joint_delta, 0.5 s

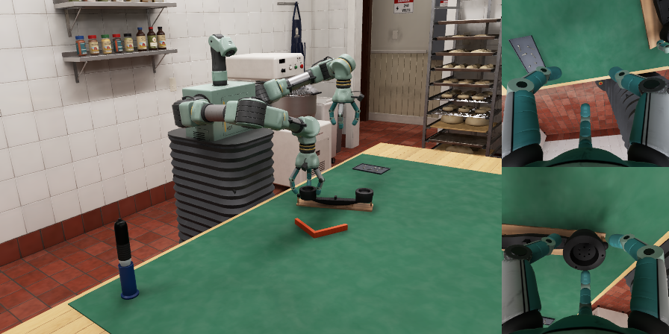R joints 97 10 -111 99 -109 82 66, 454 4 69, 0 0 -100, -100 6 0, 80, tips 0 -48 147, 41 24 146, -41 24 146. L joints 118 56 -102 110 -111 117 -57, 439 302 269, 0 0 -100, 33 -94 1, 80, tips 0 48 147, 42 -24 147, -42 -24 147. Torso joints 303. Base. Camera 1345 -1351 671, -62 72 -30, 76 64 -5

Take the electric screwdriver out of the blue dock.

R545506524510535534479501t500500500i500500500m500500500 L500500500500500500500499t500500500i500500500m500500500 B500500500
